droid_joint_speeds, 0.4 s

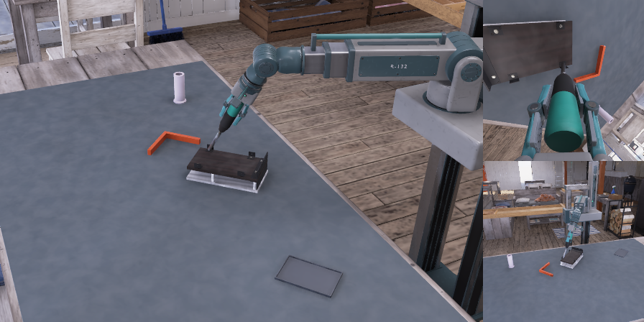R joints 25 89 40 40 -15 -65 113, 604 -310 195, 28 -37 -88, 65 -60 46, 34. Torso joints 680. Base. Camera 1311 1209 1097, -37 -76 -54, -90 43 2

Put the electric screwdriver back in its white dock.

[0.01, 0.08, -0.004, -0.004, 0.00, -0.06, -0.02, 1.00, 0.000, 0.000, 0.000, 0.000]
